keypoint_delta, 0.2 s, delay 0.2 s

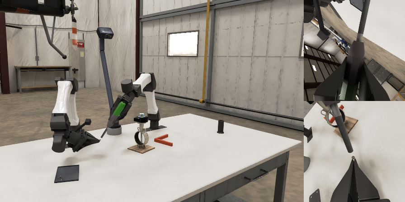R -268 418 1211, 73 53 42, 24 38 -89, 1. L -188 304 1195, -27 35 -90, 85 53 -5, 30. Camera 511, 0 17 99, 100 -2 0

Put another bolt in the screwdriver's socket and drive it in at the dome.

R504491500500505494498500502 L500500500492495501509505500
